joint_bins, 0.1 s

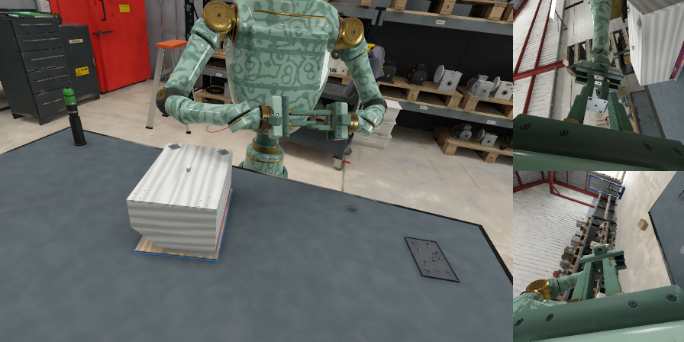R joints 30 34 -41 106 137 -55 0, 408 -10 304, 0 100 0, 50 0 -87, 16. L joints 18 34 -39 112 135 -41 -13, 386 7 291, 17 -98 11, 50 -2 -87, 30. Torso joints 385. Base. Camera 1129 -365 574, -83 24 -51, 23 97 10

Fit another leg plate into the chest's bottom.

128 128 128 128 128 128 128 28 128 128 128 127 128 127 128 105 128 128 128 128
